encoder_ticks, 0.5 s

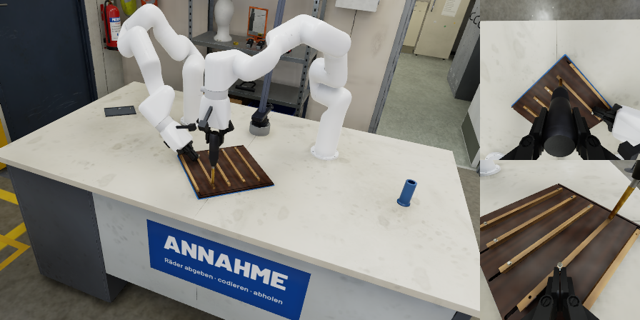R joints 110 -41 -107 151 36 19 -126, 408 -155 42, 1 77 -64, 100 -1 1, 2. L joints 30 22 8 91 -4 68 39, 524 -13 215, 1 1 -100, 0 -100 -1, 35. Camera 1533 415 805, -81 -26 -52, -35 93 7
3301,1578,825,3769,2458,2262,610,2,2390,2293,2140,3087,2002,2816,2492,35

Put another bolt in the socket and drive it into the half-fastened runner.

3299,1577,831,3773,2460,2257,611,0,2390,2295,2140,3090,2001,2814,2492,0
